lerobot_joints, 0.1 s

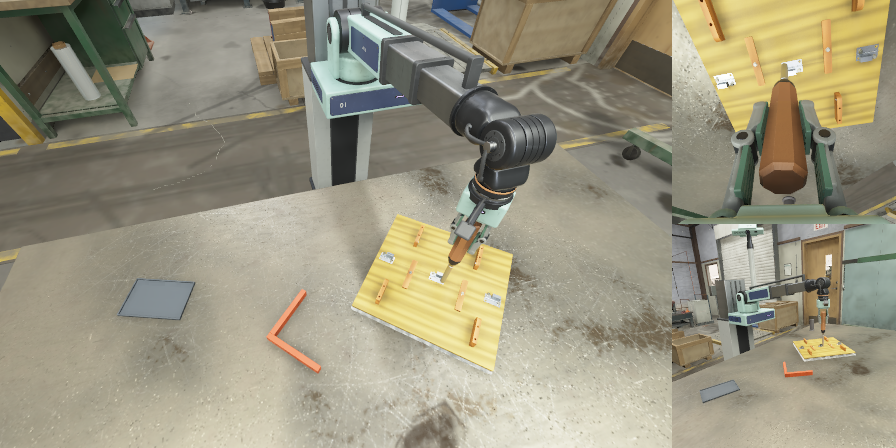R joints 0 96 121 121 0 -95 -129, 752 -1 185, 2 -1 -100, -78 -63 -1, 28. Torso joints 605. Base. Camera 1029 -334 670, -61 16 -77, 26 96 -1
{"j1.pos": 0.0, "j2.pos": 96.4, "j3.pos": 121.0, "j4.pos": 121.0, "j5.pos": -0.3, "j6.pos": -95.2, "j7.pos": -129.1, "grip.pos": 29, "t1.pos": 605.0, "forward.pos": 0.0, "left.pos": 0.0, "turn_left.pos": 0.0}

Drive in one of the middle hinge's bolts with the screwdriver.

{"j1.pos": 0.3, "j2.pos": 96.4, "j3.pos": 121.4, "j4.pos": 121.4, "j5.pos": 0.2, "j6.pos": -95.3, "j7.pos": -129.4, "grip.pos": 10, "t1.pos": 605.0, "forward.pos": 0.0, "left.pos": 0.0, "turn_left.pos": 0.0}
